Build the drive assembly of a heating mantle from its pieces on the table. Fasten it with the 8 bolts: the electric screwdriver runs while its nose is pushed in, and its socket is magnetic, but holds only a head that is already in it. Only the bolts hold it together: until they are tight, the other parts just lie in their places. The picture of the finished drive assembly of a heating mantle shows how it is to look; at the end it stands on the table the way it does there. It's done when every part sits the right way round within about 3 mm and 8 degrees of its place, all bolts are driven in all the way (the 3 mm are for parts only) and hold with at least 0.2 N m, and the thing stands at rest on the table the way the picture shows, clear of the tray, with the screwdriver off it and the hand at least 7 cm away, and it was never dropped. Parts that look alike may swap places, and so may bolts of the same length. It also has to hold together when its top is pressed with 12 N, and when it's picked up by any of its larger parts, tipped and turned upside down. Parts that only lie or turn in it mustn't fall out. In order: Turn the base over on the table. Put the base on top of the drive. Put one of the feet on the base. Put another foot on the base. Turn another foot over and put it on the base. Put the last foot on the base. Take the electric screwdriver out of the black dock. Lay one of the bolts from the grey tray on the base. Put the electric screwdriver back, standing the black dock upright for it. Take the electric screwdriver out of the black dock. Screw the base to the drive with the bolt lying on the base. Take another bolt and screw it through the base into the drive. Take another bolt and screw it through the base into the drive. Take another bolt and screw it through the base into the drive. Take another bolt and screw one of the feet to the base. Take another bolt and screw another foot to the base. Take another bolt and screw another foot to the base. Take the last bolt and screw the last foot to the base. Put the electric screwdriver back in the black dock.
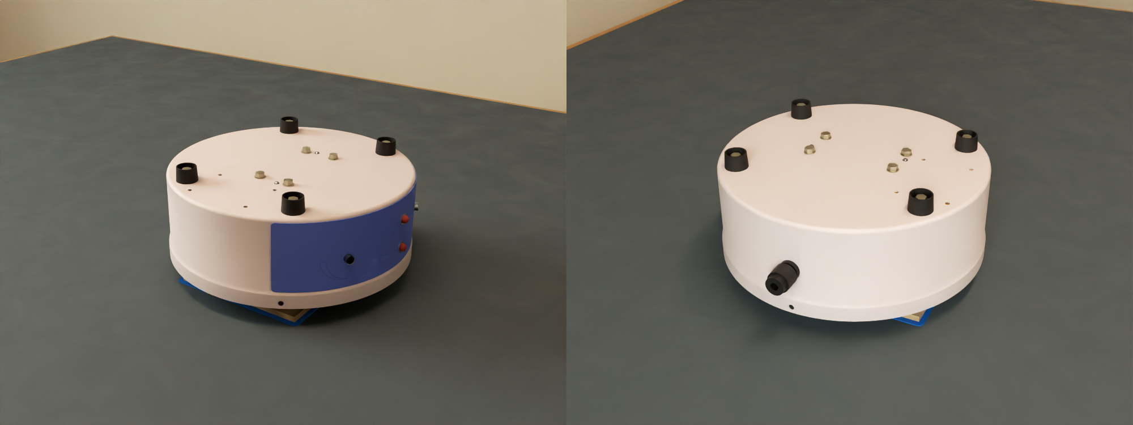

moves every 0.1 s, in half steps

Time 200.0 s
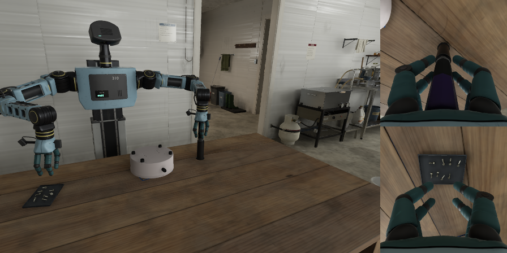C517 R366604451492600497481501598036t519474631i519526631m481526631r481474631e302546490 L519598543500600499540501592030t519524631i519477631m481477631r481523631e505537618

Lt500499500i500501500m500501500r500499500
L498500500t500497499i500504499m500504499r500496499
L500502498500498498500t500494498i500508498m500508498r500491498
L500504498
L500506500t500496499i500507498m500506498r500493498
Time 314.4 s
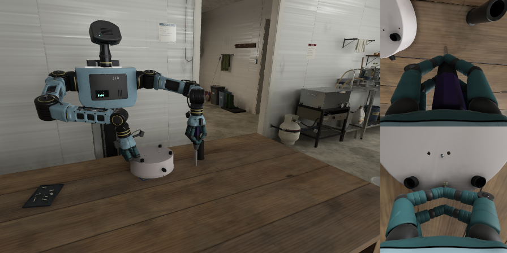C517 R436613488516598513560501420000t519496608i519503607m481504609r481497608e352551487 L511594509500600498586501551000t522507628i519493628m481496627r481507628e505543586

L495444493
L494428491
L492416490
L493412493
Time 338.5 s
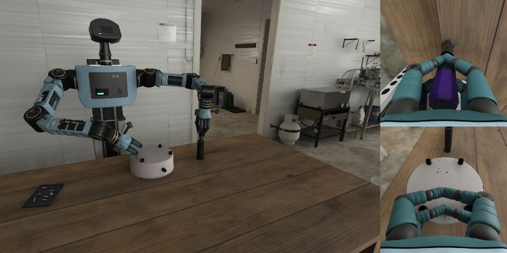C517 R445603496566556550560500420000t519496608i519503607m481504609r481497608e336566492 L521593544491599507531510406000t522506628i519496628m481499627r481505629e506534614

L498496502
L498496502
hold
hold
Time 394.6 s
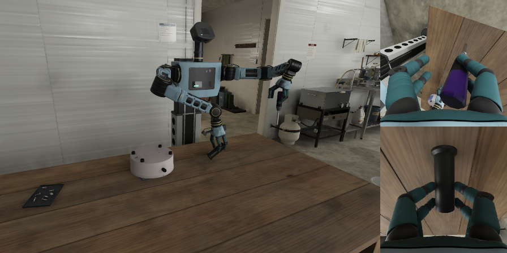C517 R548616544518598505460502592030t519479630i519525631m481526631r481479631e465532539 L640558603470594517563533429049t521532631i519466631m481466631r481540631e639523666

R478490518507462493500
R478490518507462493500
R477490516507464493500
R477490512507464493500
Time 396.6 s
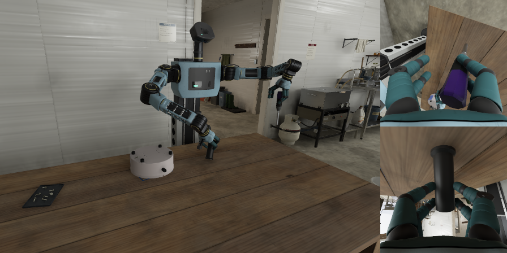C517 R536611542538575555416503554029t519479630i519525630m481526631r481479631e450543543 L640557603470594517563533429049t521532631i519466631m481466631r481540631e639523666

hold
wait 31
R495492505504500503500
R493492503504500501500
R494492501508500500500
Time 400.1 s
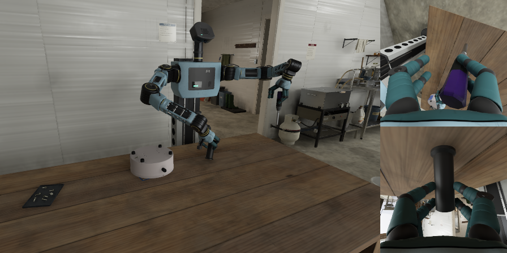C517 R536611542538574555416502554029t519480630i519525630m481526631r481479631e451543543 L640557603470594517563533429049t521532631i519466631m481466631r481540631e639523666

R492494500511500498500
R492494498513500496500
R491494496515500495500
R489494494517500495500
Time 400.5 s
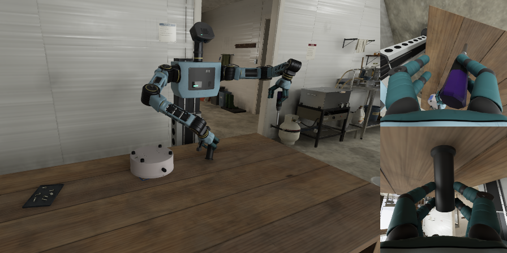C517 R535611541540570560416502554029t519480630i519525630m481526631r481479631e452545543 L640557603470594517563533429049t521532631i519466631m481466631r481540631e639523666

R489494492519500496500
R489496492520500494500m501465484
R489496494520500494500i501470487m501465484
R489496494518500493500m501465484
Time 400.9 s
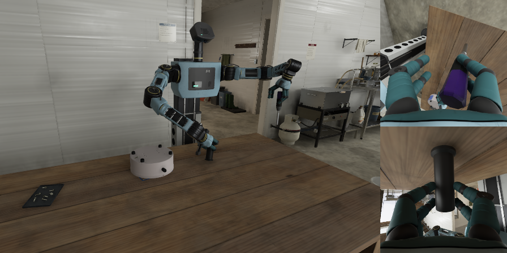C517 R534611538543561567416500554029t519480630i519525630m481526631r481479631e455548544 L640557603470594517563533429049t521532631i519466631m481466631r481540631e639523666

R489498494518500493500m501465484r501532484
R489498496518500493500i501470487m501465484r501532484
R491498496520500494500i501469487m501465484r501532484
R492498498517500495500i501470487m501465484r501532484
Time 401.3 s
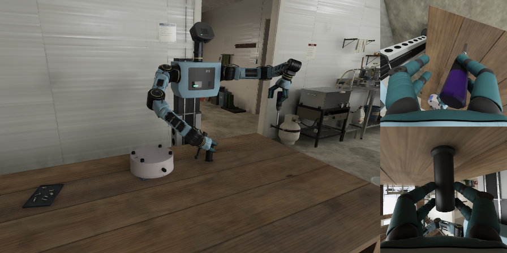C517 R533612536545552572416498554029t519480630i519525631m481526631r481479631e459551545 L639557603470594517563533429049t521532631i519466631m481466631r481540631e639523666

R492498498515500495500i501470487m501465484r501532484
R492496500513500496500i501470487m501465484r501532484
R495496505i501470487m501465484r501532484
R497494507506500499500i501470487m501465484r501532484
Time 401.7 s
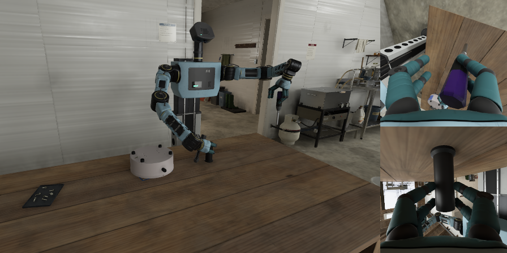C517 R532612534547545576416497554029t519480630i519525631m481526631r481480631e463553546 L639557603470594517563533429049t521532631i519466631m481466631r481540631e639523666

Ri501470487m501465484r501532484
Ri501470487m501465484r501532484
Ri501470487m501465484r501532484
Ri501470487m501465484r501532484
Ri501470487m501465484r501532484
Ri501470487m501465484r501532484
Ri501470487m501465484r501532484
Ri501470487m501465484r501532484
Ri501470487m501465484r501532484
Ri501470487m501465484r501532484
Ri501470487m501465484r501532484
Ri501470487m501465484r501532484
Ri501470487m501465484r501532484
Ri501470487m501465484r501532484
Ri501470487m501465484r501532484
Ri501470487m501465484r501532484
Ri501470487m501465484r501532484
Ri501470487m501465484r501532484
Ri501470487m501465484r501532484
Ri501470487m501465484r501532484
Ri501470487m501465484r501532484
Ri501470487m501465484r501532484
Ri501470486m501465483r501532484
Ri501470486m501465483r501532484
Ri501470486m501465483r501532484
Ri501470487m501465484r501532484
Ri501470487m501465484r501532484
Ri501470487m501465484r501532484
Ri501470487m501465484r501532484
Ri501470487m501465484r501532484
Ri501470487m501465484r501532484
Ri501470487m501465484r501532484
Ri501470487m501465484r501532484
Ri501470487m501465484r501532484 L495496503
R498494508i501470487m501465484r501532484 L486496499
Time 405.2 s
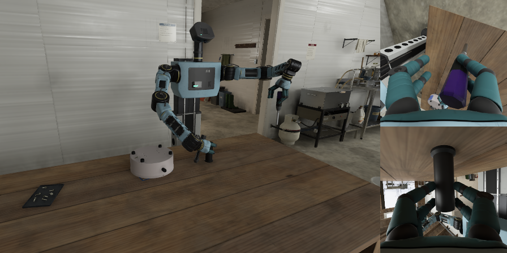C517 R532612534548545576416498554029t519480630i519524630m481526631r481480631e464554546 L639557603470594517563533429049t521532631i519466631m481466631r481540631e639523666

R498496508i501470487m501465484r501532484 L475496493
Ri501470487m501465484r501532485 L464496487498498500500
R497496506i501470487m501465484r501532485 L457496479498496500500
R497498506i501470487m501465483r501532484 L448496474500496500500
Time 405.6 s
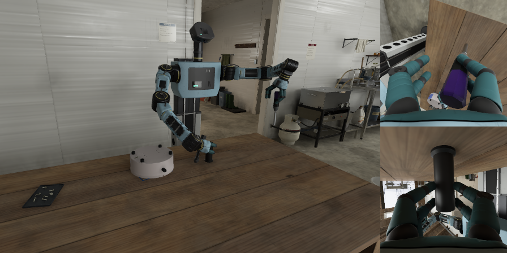C517 R532612534547544576416498554029t519480630i519525630m481526631r481480631e464554546 L633557600470594517564533430049t521532631i519466631m481466631r481540631e639523665

Ri501470487m501465483r501532484 L439496470500496500500
Ri501470487m501465483r501532484 L431498468500494500500
Ri501470487m501465484r501532485 L427500465498494500500
Ri501470487m501465484r501532485 L428498463498494500500e499498461
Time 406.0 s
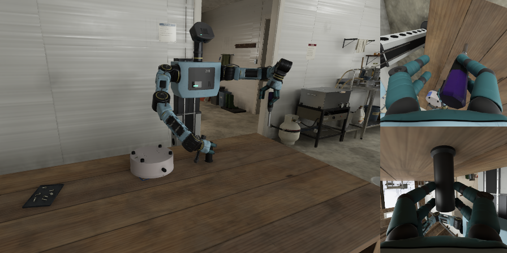C517 R532612534548544576416497554029t519480630i519525630m481526631r481480631e465554546 L621558593470594516566533432049t521532631i519466631m481466631r481540631e639524659

Ri502470487m501465483r501532484 L430498464
Ri502470487m501465483r501532484 L428498462498494500500
Ri502470487m501465483r501531484 L428500462
Ri502470487m501465483r501531484 L426494461498494500500
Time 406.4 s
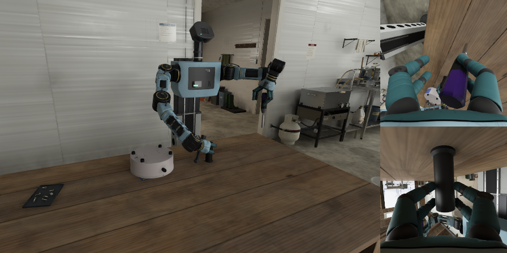C517 R532612534548544576416497554029t519480630i519524630m481526631r481480631e465554546 L609558586470594515568532434049t521532631i519466631m481466631r481540631e638524651

Ri502470487m501465483r501531484 L426490463500494502500
Ri502470487m502465484r502531485 L423490465500494502500
Ri502470487m502465483r502531484 L423494465498494500500
Ri502470487m502465483r502531484 L426498463498494500500e484496444
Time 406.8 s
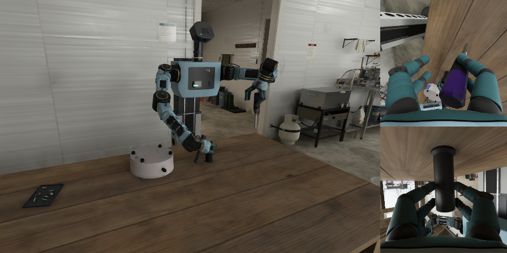C517 R532612534547544576416497554029t519480630i519524630m481526631r481480631e465554546 L597557580469594515570533436049t521532631i519466631m481466631r481540631e636524642

Ri502470487m502465483r502531484 L428500462
Ri502470487m502465483r502531484 L430498464498496500500
Ri502470487m502465483r502531484 L431498466498494500500
Ri502470487m502465483r502531484 L430496464
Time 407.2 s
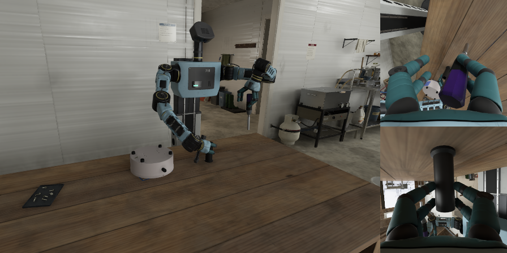C517 R532612534547544576416497554029t519480630i519524630m481526631r481480631e465554546 L583558572469594513572533439049t521532631i519466631m481466631r481540631e633524632

Ri502470487m502465483r502531484 L430496464498494502500
Ri502470487m502465483r502531484 L430496462500494502500
Ri502470487m502465483r502531484 L430498464498494500500
Ri502470487m502465483r502531484 L430498464498494500500
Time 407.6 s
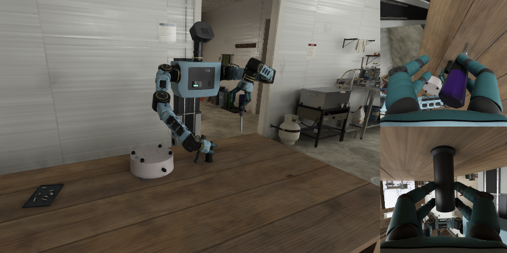C517 R532612534547544576416497554029t519480630i519524630m481526631r481480631e465554546 L572557566468594513573533441049t521532631i519466631m481466631r481540631e627523622

Ri502470487m502465483r502531484 L430498464498494500500
Ri502470487m502465483r502531484 L428498463
Ri502470487m502465483r502531484 L430500462498494500500
Ri502470487m502465483r502531484 L428500462498494500500
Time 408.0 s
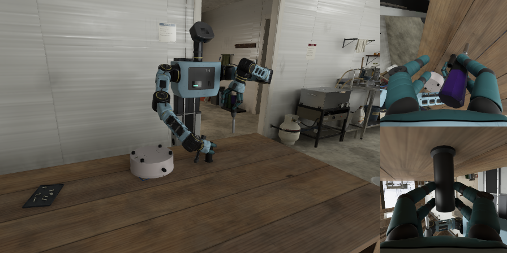C517 R532612534547544576416497554029t519480630i519524630m481526631r481480631e465554546 L559558559468594512575533443049t521532631i519466631m481466631r481540631e620523612

Ri502470487m502465483r502531484 L430500462498494500500
Ri502470487m502465483r502531484 L430498464498494500500
Ri502470487m502465483r502531484 L432498464498494500500
Ri502470487m502465483r502531484 L430498464498494502500
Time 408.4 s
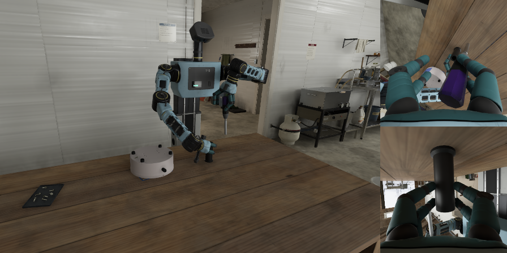C517 R532612534548544576416497554029t519480630i519524630m481526631r481480631e465554546 L547558551467594511577533446049t521532631i519466631m481466631r481540631e610522604

Ri502470487m502465483r502531484 L432500464498494502500
Ri502470487m502465483r502531484 L435500467
Ri502470487m502465483r502531484 L443500470498496500500
Ri502470487m502465483r502531484 L452502476498496500500
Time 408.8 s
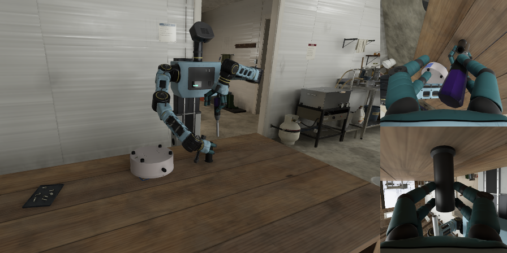C517 R532612534548544576416497554029t519480630i519524630m481526631r481480631e465554546 L534559544467594510578534448049t521532631i519466631m481466631r481540631e599521597

Ri502470487m502465483r502531484 L459506480
Ri502470487m502465483r502531484 L467508483
Ri502470487m502465483r502531484 L472510486
Ri502470487m502465483r502531484 L477510491
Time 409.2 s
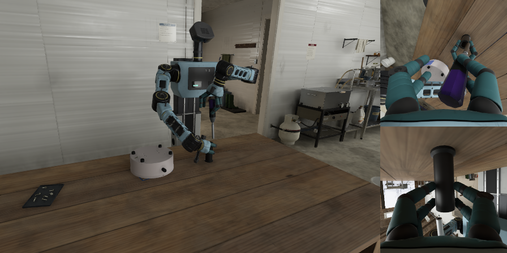C517 R532612534548544576416497554029t519480630i519524630m481526631r481480631e465554546 L528561541466594510579534449049t521532631i519466631m481466631r481540631e592521594

Ri502470487m502465483r502531484 L483508495
Ri502470487m502465483r502531484 L492504498
Ri502470487m502465483r502531484
Ri502470487m502465483r502531484
Ri502470487m502465483r502531484
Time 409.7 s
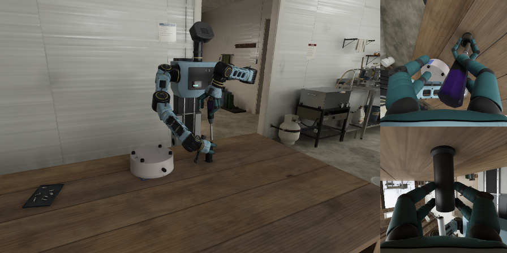C517 R532612534548544576416497554029t519480630i519524630m481526631r481480631e465554546 L526562540466594510579534449049t521532631i519466631m481466631r481540631e590521594

Ri502470487m502465483r502531484
Ri502470487m502465483r502531484
Ri502470487m502465483r502531484
Ri502470487m502465483r502531484
Ri502470487m502465483r502531484
Ri502470487m502465483r502531484
Ri502470487m502465483r502531484
Ri502470487m502465483r502531484
Rt499522490i502470487m502465483r502531485
Ri502470487m502465483r502531485
Ri502470487m502465483r502531484
Ri502470487m502465483r502531485
Ri502470487m502465483r502531485
Ri502470487m502465483r502531485
Ri502470487m502465483r502531485
Ri502470487m502465483r502531485
Ri502470487m502465483r502531485
Ri502470487m502465483r502531485
Ri502470487m502465483r502531485
Rt500522491i502470487m502465483r502531485
Ri502470487m502465483r502531485
Ri502470487m502465483r502531485
Ri502470487m502465483r502531485
Ri502470487m502465483r502531485
Ri502470487m502465483r502531485
Ri502470487m502465483r502531485
Ri502470487m502465483r502531485
Ri502470487m502465483r502531485
Ri502470487m502465483r502531485
Ri502470487m501465483r502531485
Ri502470487m501465483r502531485
Ri502470487m501465483r501531485
Ri502470487m501465483r501531485
Ri502470487m501465483r501531485
Ri501470487m501465483r501531485
Ri501470487m501465483r501531485
Ri501470487m501465483r501531485
Ri501470487m501465483r501531485
Ri501470487m501465483r501531485
Ri501470487m501465483r501531485
Ri501470487m501465483r501531485
Ri501470487m501465483r501531485
Ri501470487m501465483r501531485
Ri501470487m501465483r501531485
Ri501470487m501465483r501531485
Ri501470487m501465483r501531485
Ri501470487m501465483r501531485
Ri501470488m501465483r501531485
Ri501470488m501465483r501531485
Ri501470487m501465483r501531485
Ri501470487m501465483r501531485
Ri501470487m501465483r501531485
Ri501470488m501465483r501531485
Ri501470488m501465483r501531485
Ri501470488m501465483r501531485
Ri501470487m501465483r501531485
Ri501470487m501465483r501531485
Ri501470488m501465483r501531485
Ri501470488m501465483r501531485
Ri501470488m501464483r501531485
Ri501470488m501464483r501531485
Ri501470488m501464483r501531485
Ri501470488m501465483r501531485
Ri501470488m501465483r501531485
Ri501470488m501464483r501531485
Ri501470488m501464483r501531485
Ri501470487m501464482r501531485
Ri501470487m501464482r501531485
Ri501470488m501464483r501531485
Ri501470488m501464483r501531485
Ri501470487m501464482r501531485
Ri501470487m501464482r501531485
Ri501470487m501464482r501531485
Ri501470487m501464482r501531485
Ri501470487m501464482r501531485
Ri501470487m501464482r501531485
Ri501470487m501464482r501531485
Ri501470487m501464482r501531485
Ri501470487m501464482r501531485
Ri501470487m501464482r501531485
Ri501470487m501464482r501531485
Ri501470487m501464482r501531485
Ri501470487m501464482r501531485
Ri501470487m501464482r501531485
Ri501470487m501464482r501531485
Ri501470487m501464482r501531485
Ri501470487m501464482r501531485 L503498507499500504500
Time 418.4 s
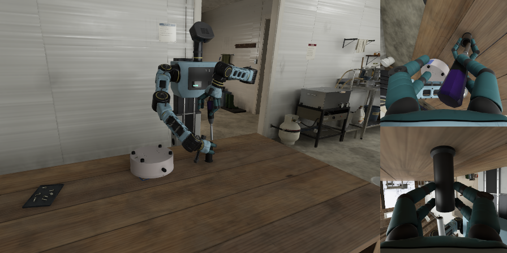C517 R532612534548544576416497554029t518480630i519524630m481526631r481480631e465554546 L526562540466594509579534449049t521532631i519466631m481466631r481540631e590521594

Ri501470487m501464482r501531485 L506500509500500508500
Ri501470487m501464482r501531485 L508504510502500513500
Ri501470487m501464482r501531485 L511506508501498515500
Ri501470487m501464482r501531485 L507512507500500512500
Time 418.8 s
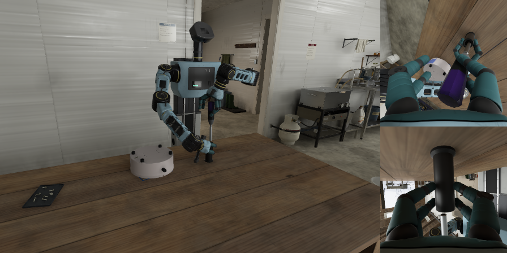C517 R532612534547544576416497554029t518480630i519524630m481526631r481480631e465554546 L527563540460591510577539449049t521532631i519466631m481466631r481540631e593524595

Rm501464482r501531485 L505516507
R498510508m501464482r501531485 L501524506
Rr501531485 L499528504500500500500
L499530504
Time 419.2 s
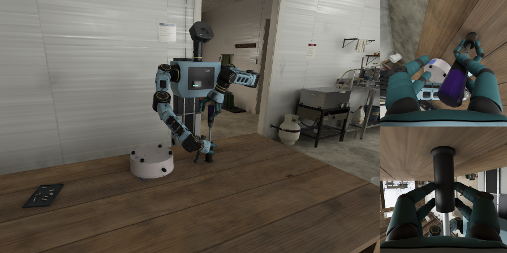C517 R532613534548544576416497554029t518480630i519524630m481526631r481480631e466554546 L527567541457590510575542449049t521532631i519466631m481466631r481540631e595527596

R498508508 L502532500
L504534501
L504538503
L504544503
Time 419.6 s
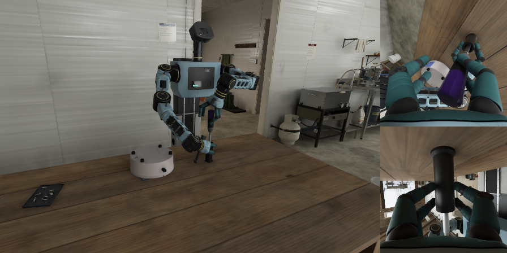C517 R532613534548544576416497554029t518480630i519524630m481526631r481480631e466554546 L527574541457590510575542449049t521532631i519466631m481466631r481540631e595530596

L504548503
L504548501
L504544503
L502534502
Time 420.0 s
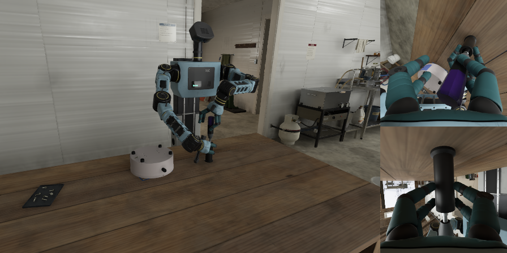C517 R532613534548544576416497554029t518480630i519524630m481526631r481480631e466554546 L527584541457590510575542449049t521532631i519466631m481466631r481540631e595534596

L502522502
L502510502
hold
hold
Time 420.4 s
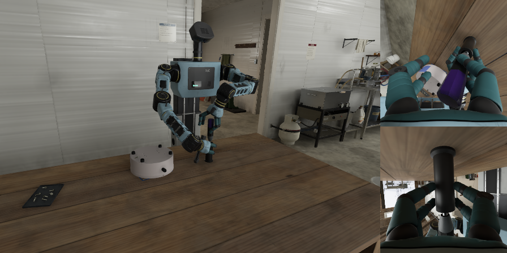C517 R532613534548544576416497554029t518480630i519524630m481526631r481480631e466554546 L527586541457590510575542449049t521532631i519466631m481466631r481540631e595536597

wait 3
L502500502
L502504502
L502508502
L502510502
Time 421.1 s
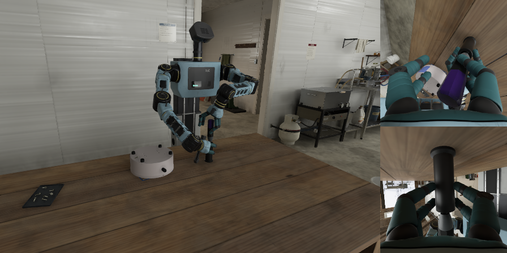C517 R532613534548544576416497554029t518480630i519524630m481526631r481480631e466554546 L527587541457590510575542449049t521532631i519466631m481466631r481540631e595536597

L501512504
L499512504
L500512502
L500510502
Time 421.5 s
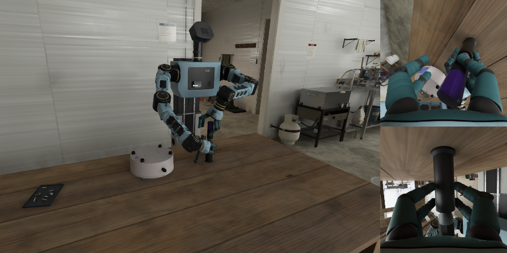C517 R532613534548544576416497554029t518480630i519524630m481526631r481480631e466554546 L527590541457590510575542449049t521532631i519466631m481466631r481540631e594537597

L502510500
L502510502
R502498502500500500500 L502496502
hold
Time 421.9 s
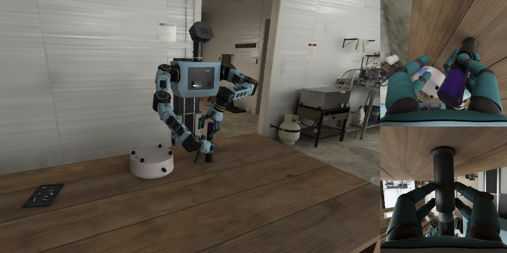C517 R532612534548544576416497554029t518480630i519525630m481526631r481480631e466554546 L527591541457590510575541449049t521532631i519466631m481466631r481540631e594538597

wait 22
Rt501521491
hold
Rt500521491
hold
hold
hold
L502498502
L502500502
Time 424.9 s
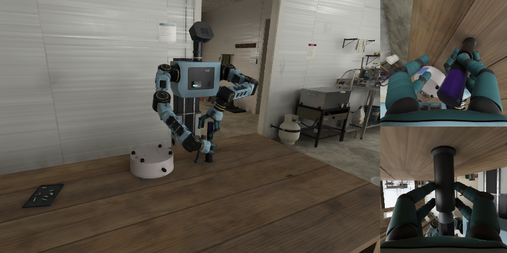C517 R532612534548544576416498554029t519480630i519525630m481526631r481480631e466554546 L527591541457590510575542449049t521532631i519466631m481466631r481540631e594537597

L502502502
L502504502
L504504503
hold
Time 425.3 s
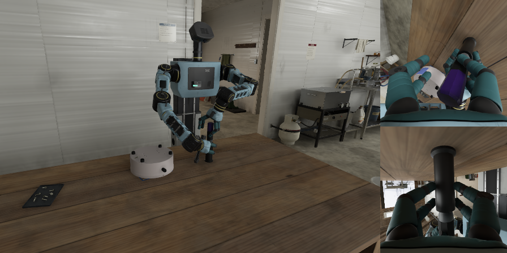C517 R532612534548544576416498554029t519480630i519525630m481526631r481480631e466554546 L527591541457590510575542449049t521532631i519466631m481466631r481540631e594538597

hold
hold
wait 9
L501500504500498498500
Rt500521492 L499500504499498494500
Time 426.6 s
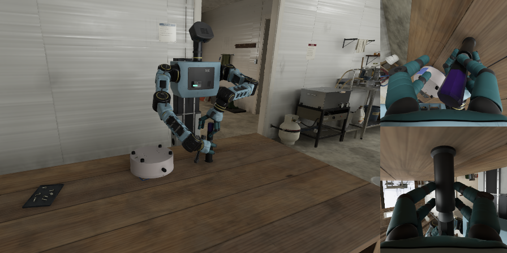C517 R532612534548544576416498554029t519480630i519525630m481526631r481480631e466554546 L527592541458590510576541449049t521532631i519466631m481466631r481540631e594538597

L499502504498498489500
L499504504498500487500
L499504504498500487500
L501504504496500487500
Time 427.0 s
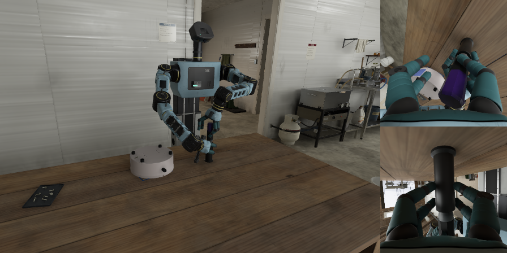C517 R532612534548544576416498554029t519480630i519525630m481526631r481480631e466554546 L526592541463593508578536449049t521532631i519466631m481466631r481540631e593536596

L503504505496498487500
L505504505498498487500
L506504503498498487500
L508504502498498487500
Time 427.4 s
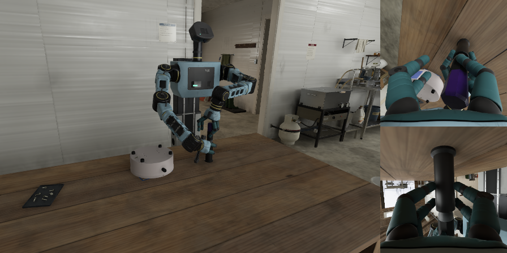C517 R532612534548544576416498554029t519480630i519525630m481526631r481480631e466554546 L527593541470595506581529448048t521530631i519466631m481466631r481538631e591535595

L508504502498498487500
L508504502498498487500
L508506502498498487500
L510506502496498487500t498493501i500513501m500513501r500483501
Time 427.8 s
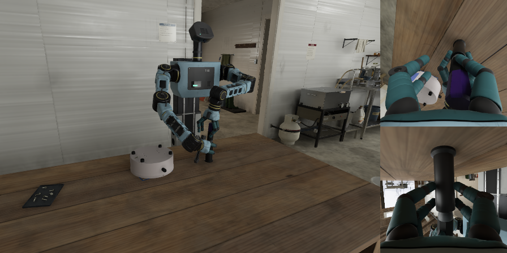C517 R532612534548544576416498554029t519480630i519525630m481526631r481480631e466554546 L527594540477597504583522448046t520529631i519466631m481466631r481537631e590534595

L510504502496498487500t498490500i500520500m500520500r500479500
L510504502498498487500t498498500i500512500m500512500r500488500
Rm500464481 L505504505500498490500t498513499i500491499m500491499r500503499
Lt498515500
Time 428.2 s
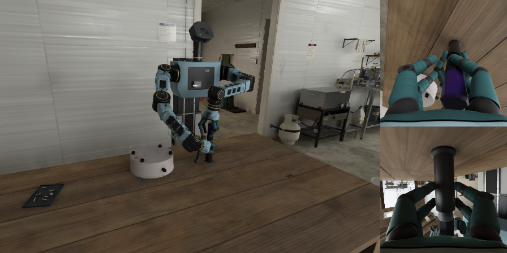C517 R532612534548544576416498554029t519480630i519525630m481526631r481480631e466554546 L528594539483599502584515448027t520522631i519479631m481479631r481530632e589532594

L505502507t498510501i500491500m500490500r500501500
Lt498494501i500515500m500515500r500483500
hold
hold
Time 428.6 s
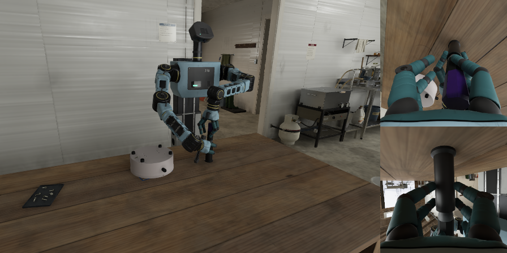C517 R532612534548544576416498554029t519480630i519525630m481526631r481480631e466554546 L529594539484599501584514448023t520519631i519480632m481480632r481529632e589532594

Lt498515500i500486499m500486499r500505499
Rt500520492r500530486
hold
Lt499495500i500513499m500513499r500483499
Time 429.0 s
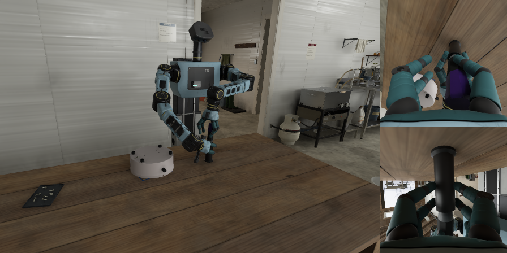C517 R532612534548544576416498554029t519480630i519525630m481526631r481480631e466554546 L528594540484599501584514448037t520525631i519471631m481471631r481533631e588532594

Lr500482500
hold
Lt498515500i500487500m500487500r500505499
hold
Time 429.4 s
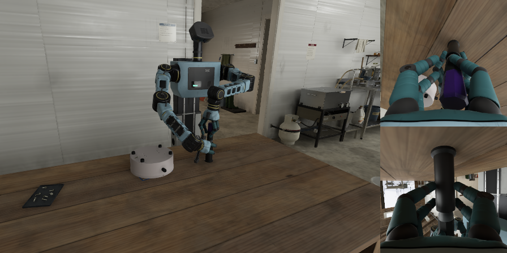C517 R532612534548544576416498554029t519480630i519525630m481527631r481480631e466554546 L529594539484599501585514448021t520520631i519482631m481482631r481529632e589532594

hold
Lt499494500i500513499m500513499r500483499
Lt500504500i500497499m500497499r500502500
Lt500504500
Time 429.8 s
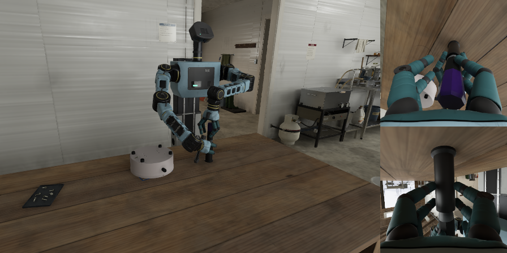C517 R532612534548544576416498554029t519480630i519525630m481527631r481480631e466554546 L529595540484599502585514449035t519527631i519476631m481476631r481528631e588532594

L501500506502500500500i500490500
Lm500495500
L504502503i500497500m500497500r500505500
Lt500501500i500498500r500505500
